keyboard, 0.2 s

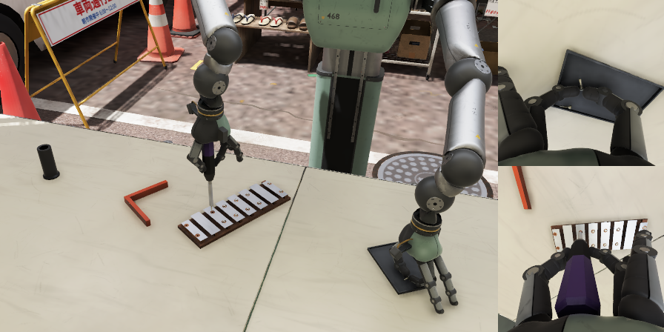R -93 636 962, -6 99 10, 76 -2 65, 21, tips 0 -21 144, 23 87 142, 0 17 145, -23 78 145. L 372 805 745, -4 100 -5, -52 2 86, 3, tips 0 11 129, 23 -103 129, 0 -9 131, -23 -102 129. Base. Camera 808, 0 56 83, 100 -1 0

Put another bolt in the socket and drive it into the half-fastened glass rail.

R> x15
